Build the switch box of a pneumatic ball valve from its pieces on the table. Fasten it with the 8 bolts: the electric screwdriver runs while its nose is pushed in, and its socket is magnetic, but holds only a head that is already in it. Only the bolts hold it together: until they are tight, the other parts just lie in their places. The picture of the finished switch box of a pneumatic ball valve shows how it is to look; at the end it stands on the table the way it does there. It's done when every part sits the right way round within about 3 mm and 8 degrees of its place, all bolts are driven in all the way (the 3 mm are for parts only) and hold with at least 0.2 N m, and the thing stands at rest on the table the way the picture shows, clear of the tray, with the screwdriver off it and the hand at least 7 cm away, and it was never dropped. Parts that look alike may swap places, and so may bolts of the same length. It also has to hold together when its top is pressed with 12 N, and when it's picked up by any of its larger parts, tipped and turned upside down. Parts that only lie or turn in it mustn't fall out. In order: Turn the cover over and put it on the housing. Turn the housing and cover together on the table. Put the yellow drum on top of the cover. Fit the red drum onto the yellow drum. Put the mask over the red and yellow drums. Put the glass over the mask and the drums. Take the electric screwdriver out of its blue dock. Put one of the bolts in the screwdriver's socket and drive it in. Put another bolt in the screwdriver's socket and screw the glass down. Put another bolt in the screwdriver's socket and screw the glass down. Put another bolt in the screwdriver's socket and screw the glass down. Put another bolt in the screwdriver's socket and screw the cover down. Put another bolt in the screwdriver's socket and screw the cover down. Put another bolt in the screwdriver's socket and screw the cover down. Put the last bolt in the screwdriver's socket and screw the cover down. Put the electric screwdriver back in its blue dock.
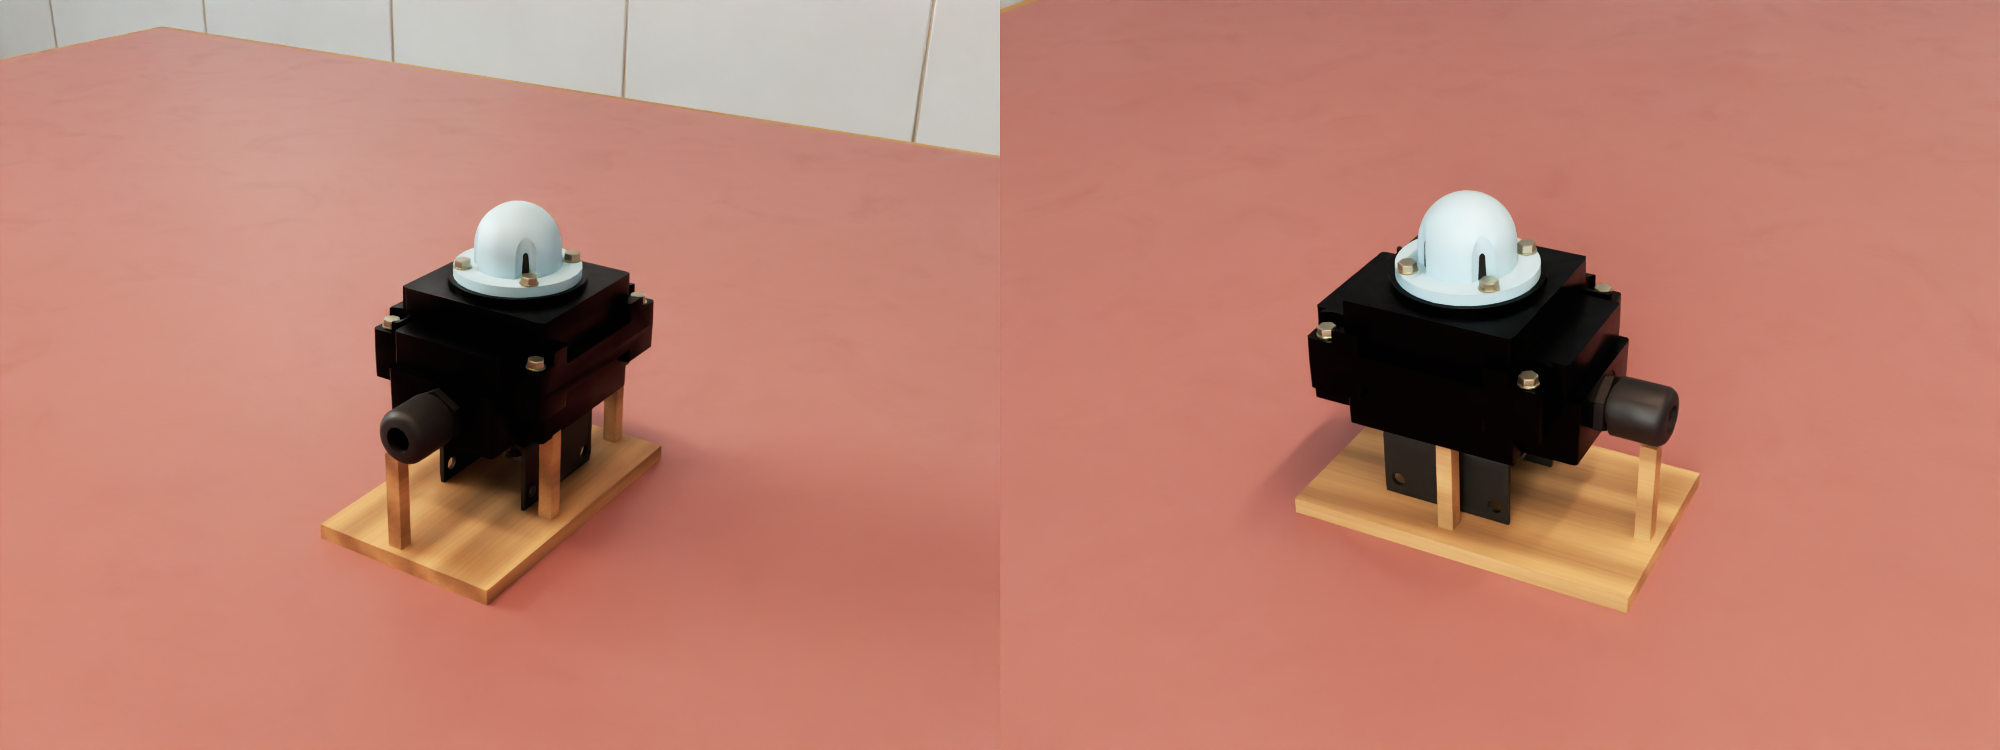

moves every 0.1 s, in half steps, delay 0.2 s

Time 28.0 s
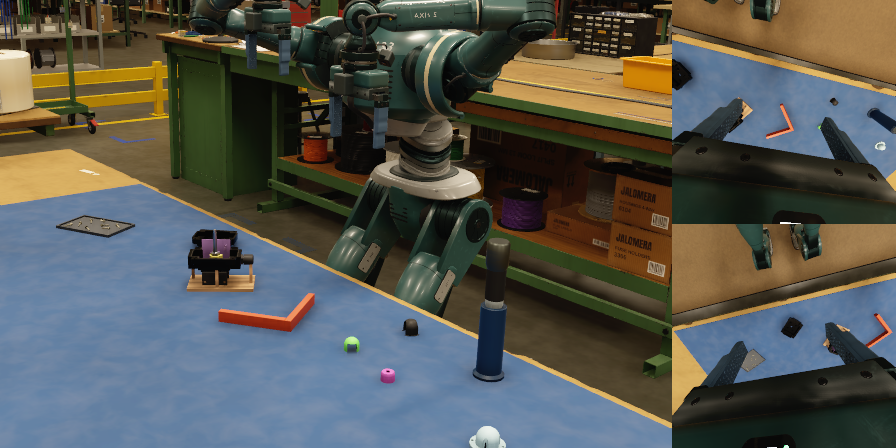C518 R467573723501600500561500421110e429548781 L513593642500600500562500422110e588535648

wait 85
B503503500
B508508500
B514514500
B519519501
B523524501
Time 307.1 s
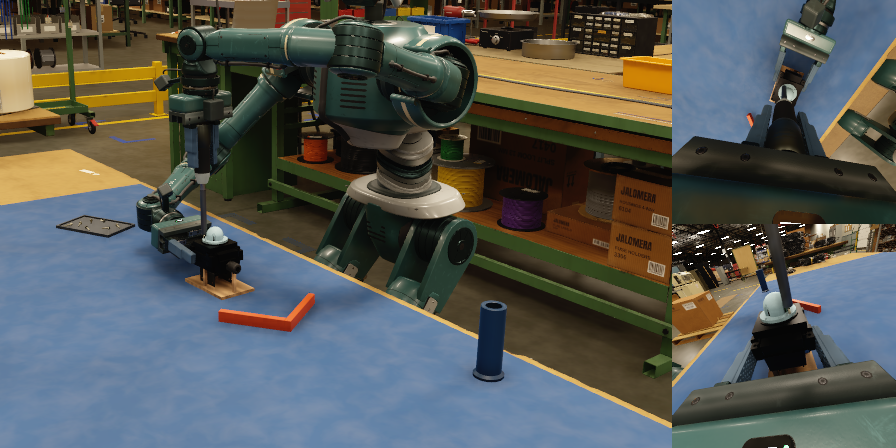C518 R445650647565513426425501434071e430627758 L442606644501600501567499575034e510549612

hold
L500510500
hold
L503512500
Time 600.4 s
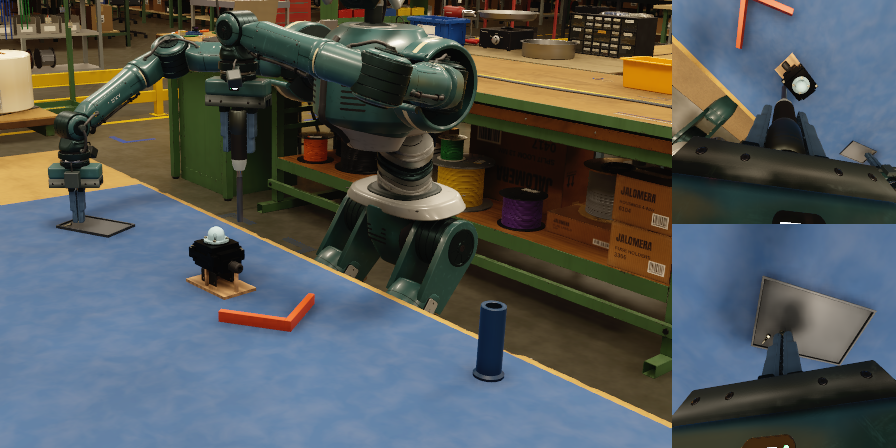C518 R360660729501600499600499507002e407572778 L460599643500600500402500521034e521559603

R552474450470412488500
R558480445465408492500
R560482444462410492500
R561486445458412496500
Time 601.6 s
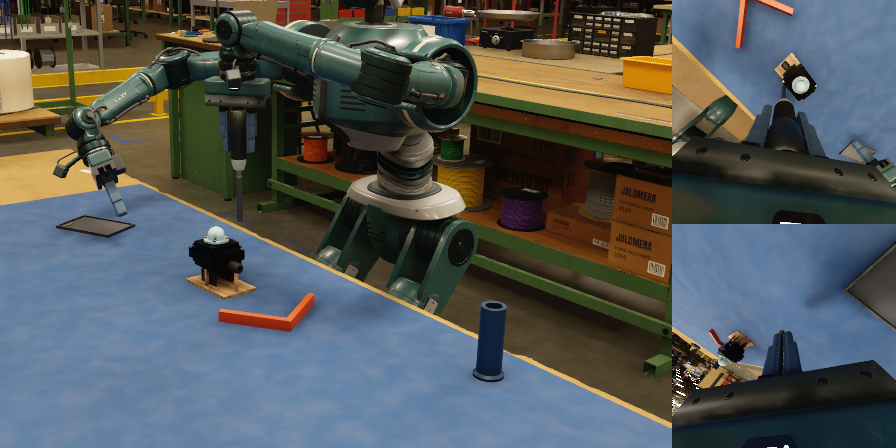C518 R393647698546579458478555580002e408581780 L460599643500600500402500521034e520559603

R556494449428444520500 L453472531e459466536
R554494449427452521500e508542491 L445478534
R555492447425456525500 L444484538
R558492448425462528500 L445494540
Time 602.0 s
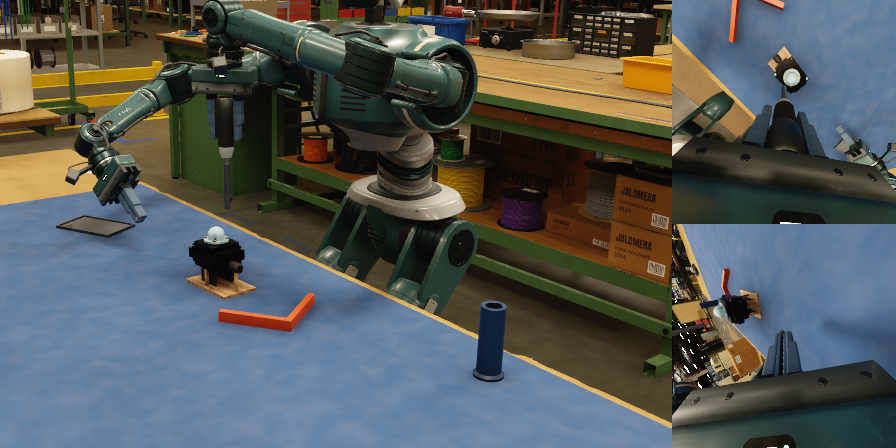C518 R406646686558561446443578527002e409591778 L452594648500600500402500521034e513554609

R560494451423466529500 L448506537
R562490449420472532500 L451520535
R558492448421478533500 L456532531
R554496449424484533500 L466542525
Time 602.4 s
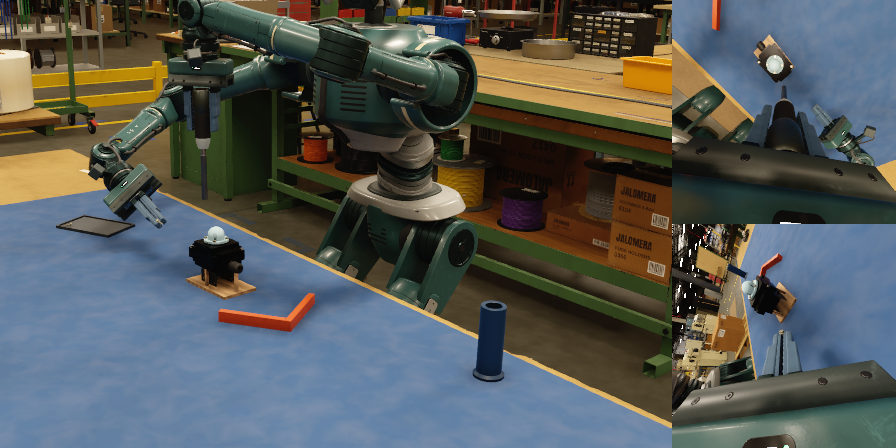C518 R418644675566540436430563467002e412600775 L441592656500600500402500521034e502552618

R546498455430488531500 L477544516
R535500467445494524500 L486538509
R524500478464498516500 L495528504
R512500490484500508500 L498514501
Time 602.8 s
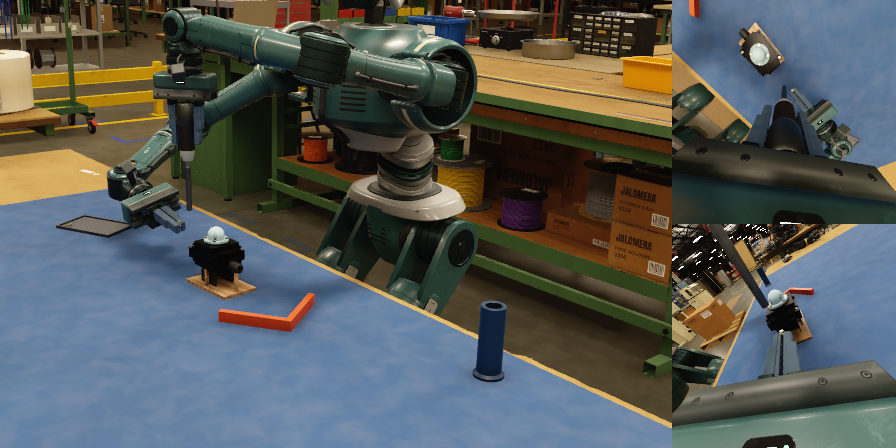C518 R429643665567519429426518435002e418613772 L433601661500600500402500521034e496555623

L502508499
hold
hold
hold
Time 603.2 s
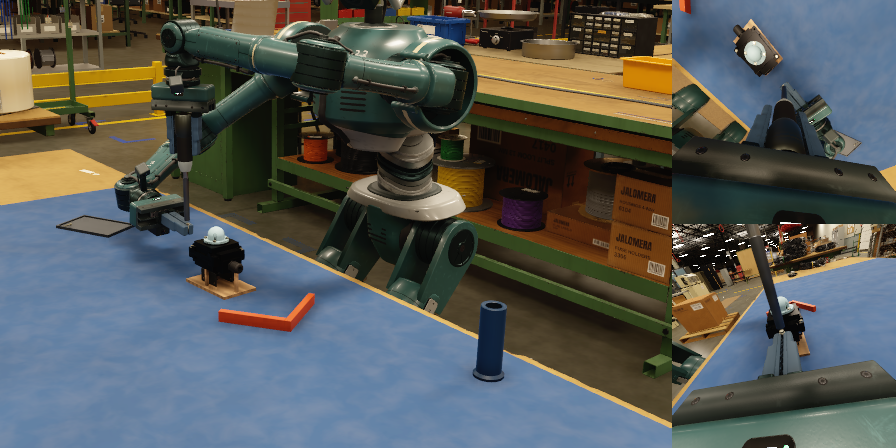C518 R432643662567512427426501433002e421618770 L432605662500600500402500521034e495558623

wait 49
L501500502
L503504500
L502506499
L502506499
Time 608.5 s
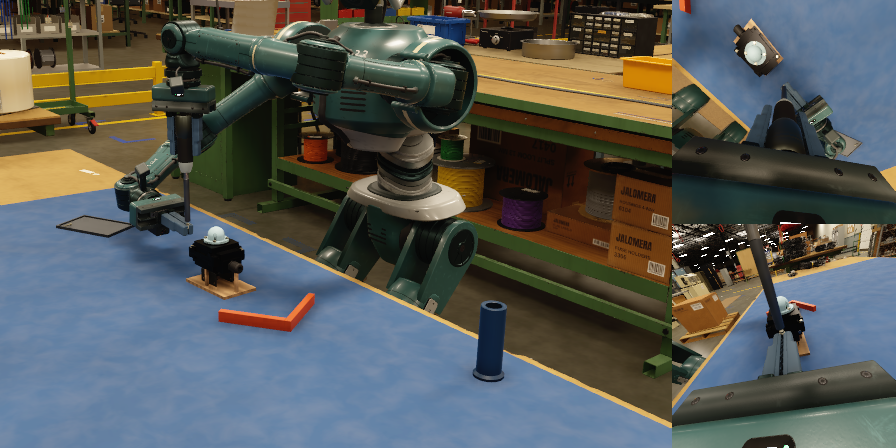C518 R432643662567512427426501433002e421618770 L433605662500600500402500521034e495558623

L500504500500516500500
R500498500 L500502500500536500500
L502500499500560500500
L503500497500580500500
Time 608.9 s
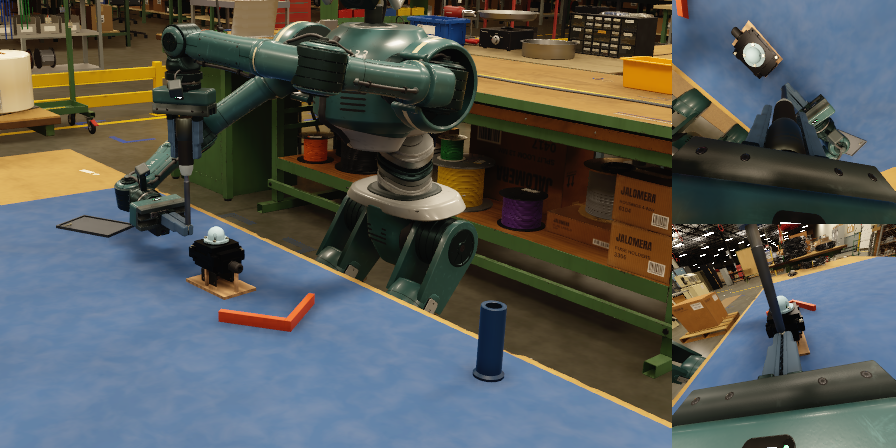C518 R432644662567512427426501433002e421618770 L433607662500600500404500529034e496558623

L502500499500592500500
L500498500500594500500
L500498503500596500500
L503498503500596500500
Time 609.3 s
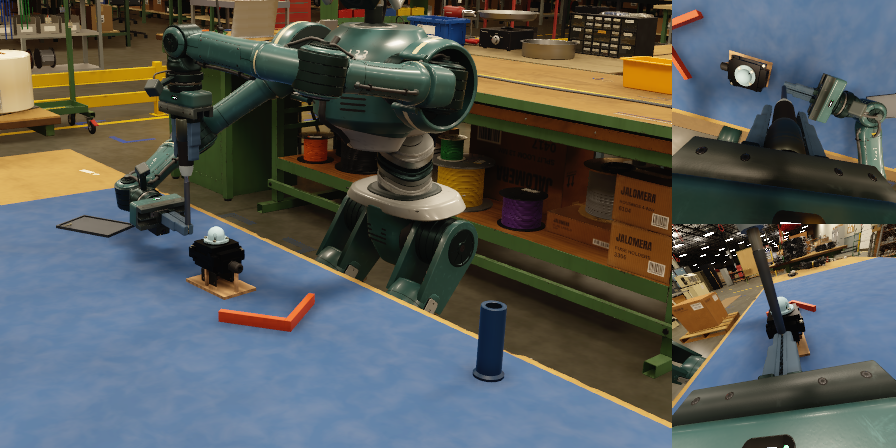C518 R432643662567512427426501433001e421618770 L432607661499600501436499577034e496560622

L501498502502596499500
L499498498502594499500
L499500498502592499500
L500500500502588499500
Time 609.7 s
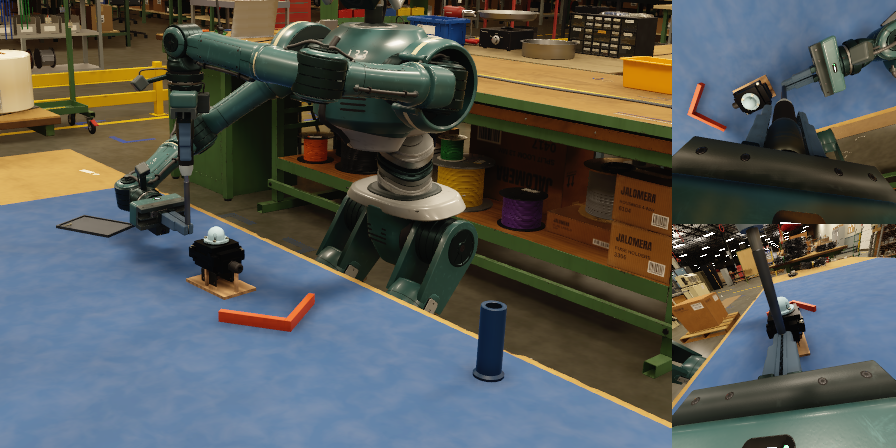C518 R432643662567512427426501433001e421618770 L432607661500600501501499600034e496561622

L501500502502576499500
L503498500502564499500
L503498500502540499500
L503498500502516499500
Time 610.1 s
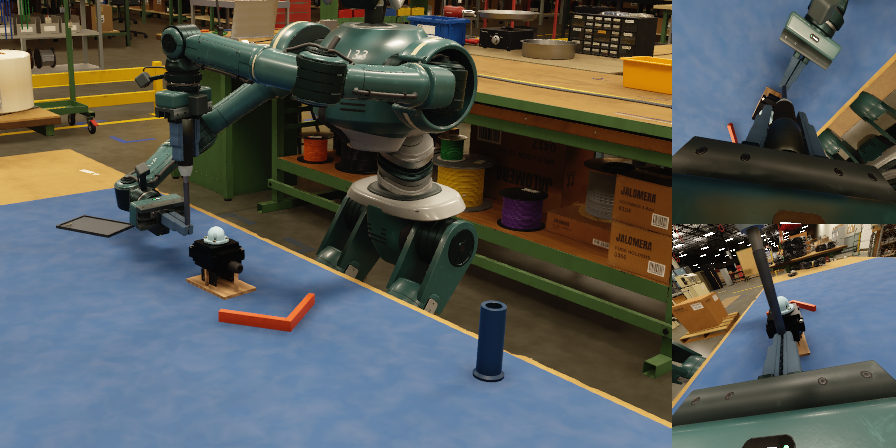C518 R432643662567512427426501433001e421618770 L431607662500600501557499582034e495562622

hold
hold
hold
hold
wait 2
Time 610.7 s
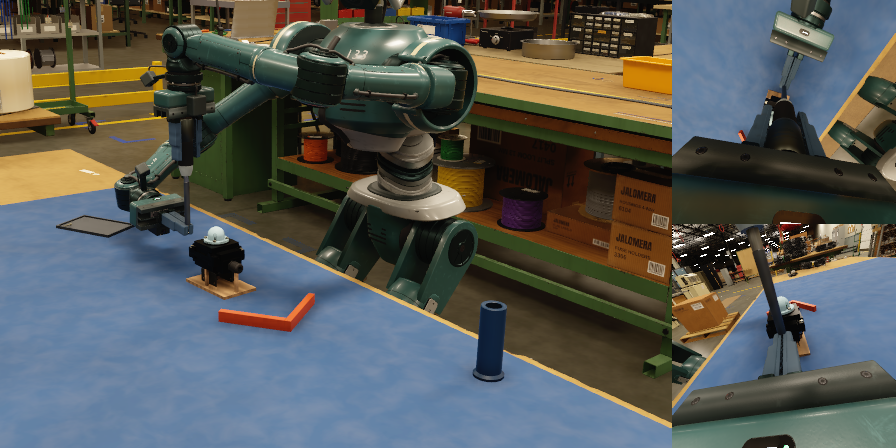C518 R432643662567512427426501433001e421618770 L431607662500600501567499574034e496563622

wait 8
R500500500500500500540
R500500500500500500540
R500500500500500500540
R500500500500500500540
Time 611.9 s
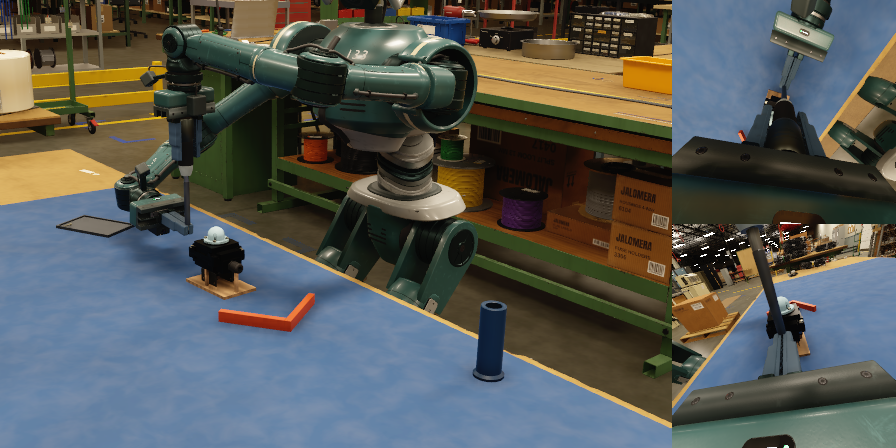C518 R432643662567512427426501433004e421618770 L432607662500600501567499574034e496563622

R500500500500500500540
R500500500500500500540
R500500500500500500540
R500500500500500500534
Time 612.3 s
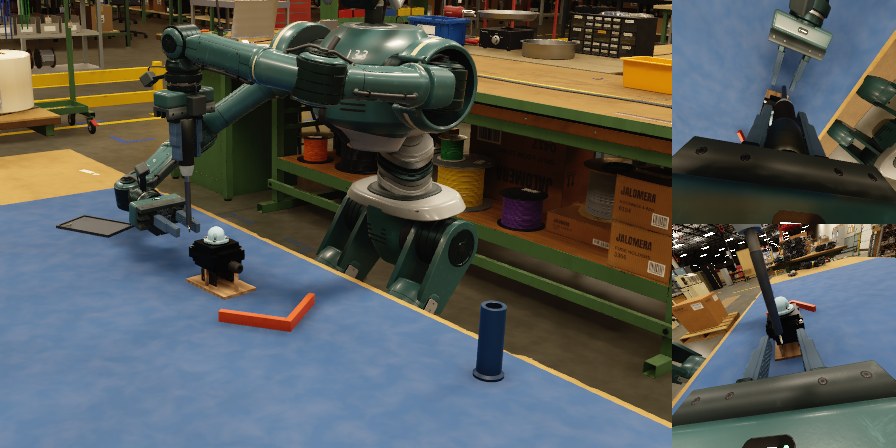C518 R432643662567512427426501433040e421618770 L432607662501600502567498574034e495563622

hold
hold
hold
hold
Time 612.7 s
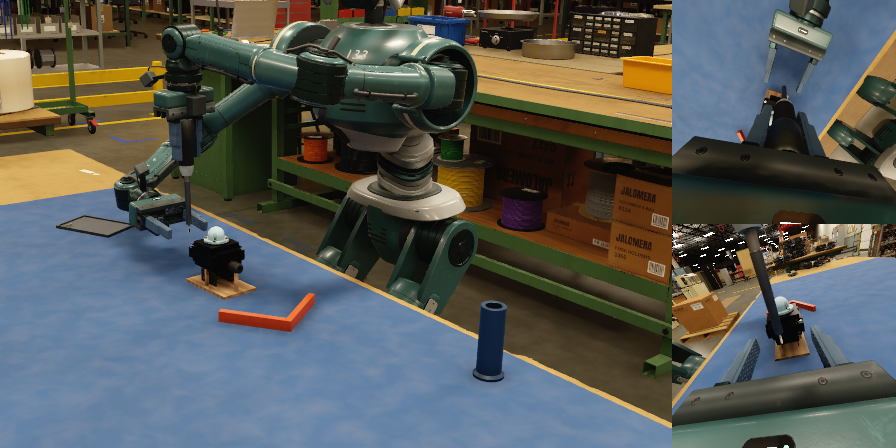C518 R432643662567512427426501433076e421618770 L432607662501600502567498574034e495563622

L500496500
L500490500
R502500499 L504478499
R503502497 L512466496
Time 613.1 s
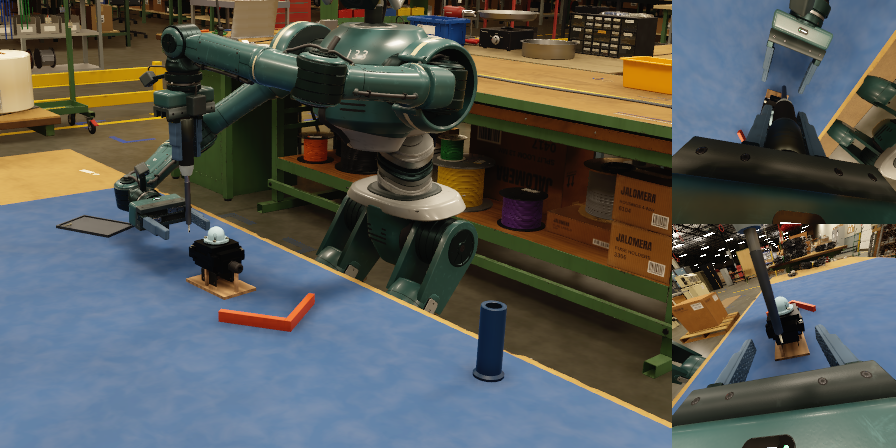C518 R432643662567512427426501433083e421618770 L432607662501600502567498574034e495563622

R506506495 L530466489498500501500
R510510490 L552476481
R516512485 L561496476
R518516480501498502500 L557516474
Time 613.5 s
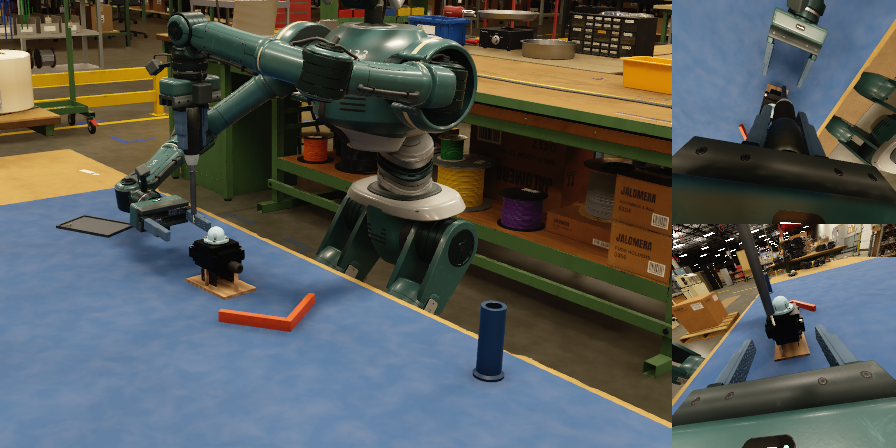C518 R433644661567512427426501433083e421618770 L436601660500600501567499574034e497560620

R519518479 L542530482
R521516475e501506479 L524532488
R524514473 L509524495
R529510466 L502514499
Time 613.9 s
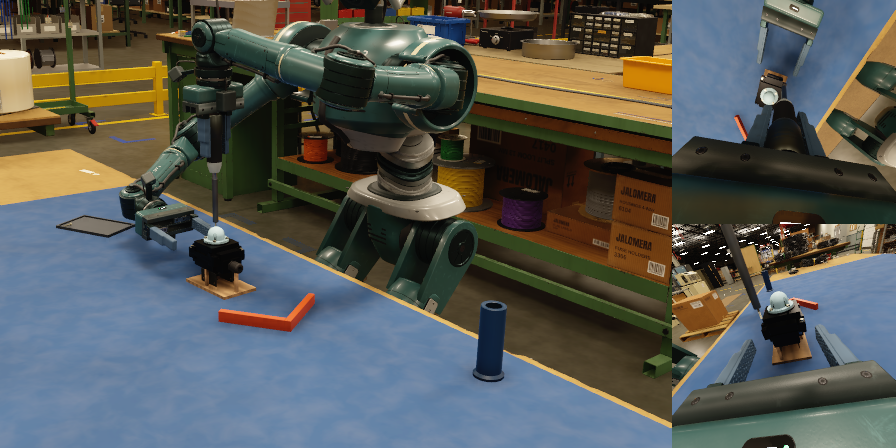C518 R437647657568513427427501432083e422620766 L446605656500600501567499574034e506562612

R532508466 L500504500
R530508468
R523506474
R513502484
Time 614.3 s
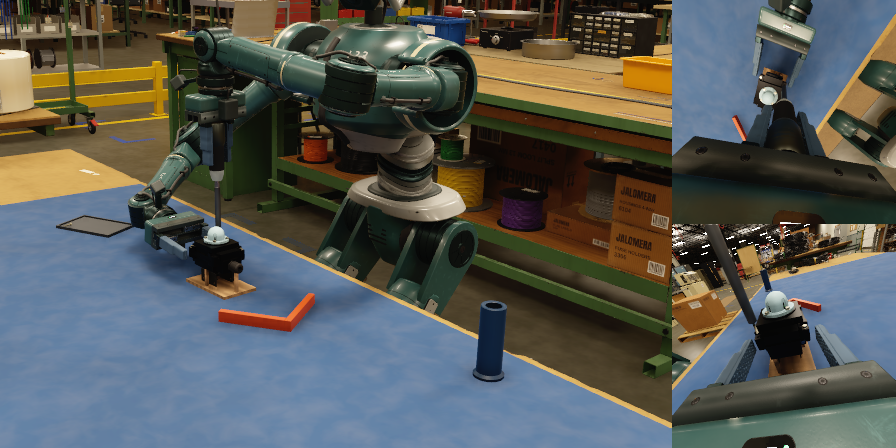C518 R443650650568513427427501432083e423622760 L447607655501600501567499574034e507564611

R508500494
hold
hold
hold
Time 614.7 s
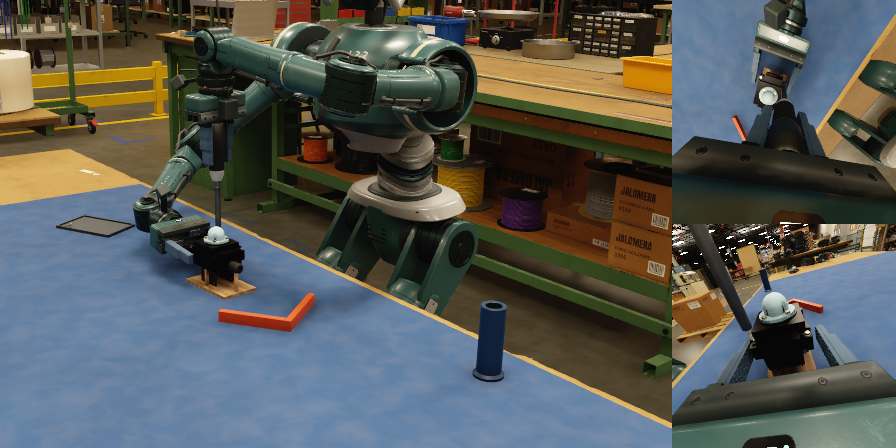C518 R446650647568513427427501432083e424623757 L447607655501600501567499574034e507564611

R498500501500500500460
R498500501500500500460
R500500500500500500460
R499498498501502502460
R499498498501500502490
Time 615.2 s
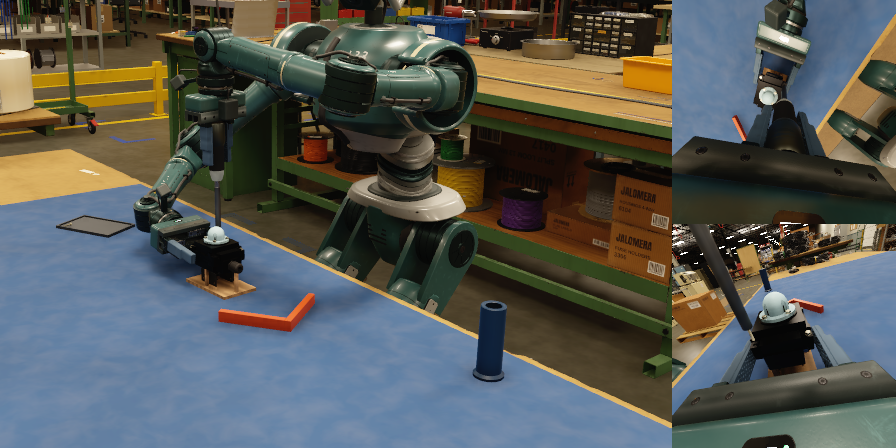C518 R446650647568513427427501432071e424623757 L447607655501600501567499574034e507564611

R499500498500500500490
R500500500500502500490
hold
hold
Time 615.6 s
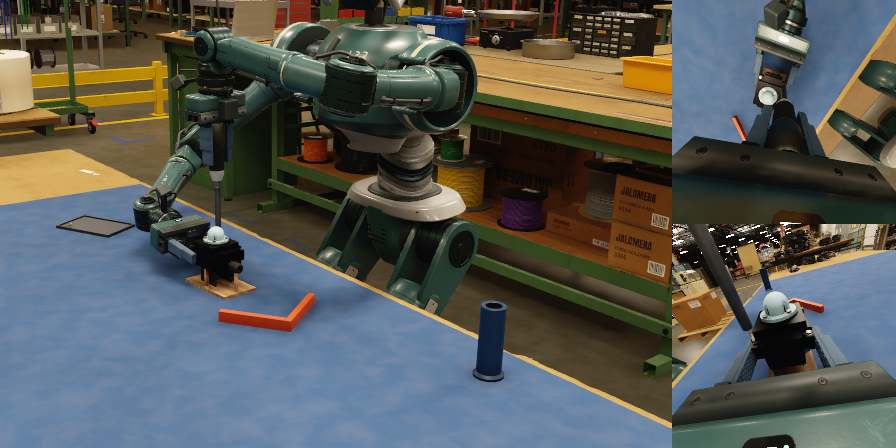C518 R445650647568513428427501432071e424623757 L447607655501600501567499574034e507564611

R499498498500500500500
hold
hold
hold
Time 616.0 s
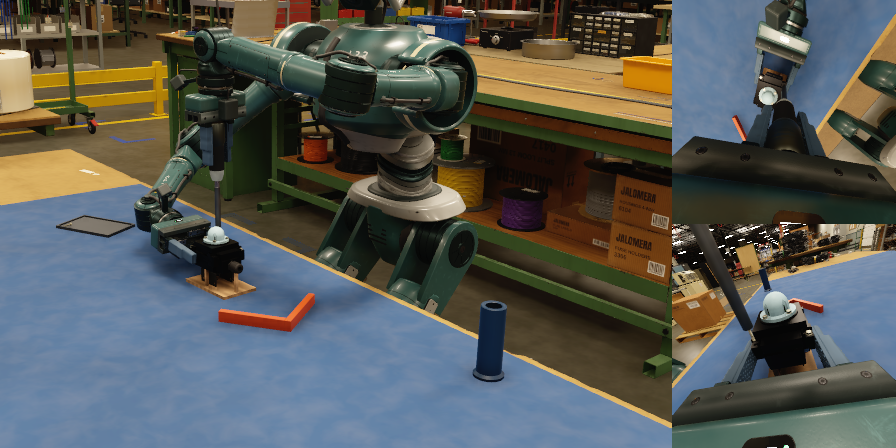C518 R446650647567513427426501432071e424623758 L447607655501600501567499574034e507564611

hold
hold
hold
hold
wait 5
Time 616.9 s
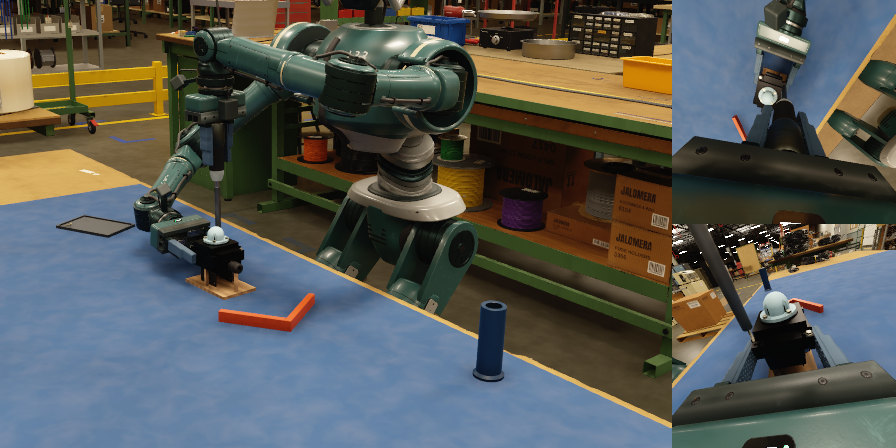C518 R445650647567514427427501432071e424623757 L447607655501600501567499574034e507564611

hold
hold
hold
hold
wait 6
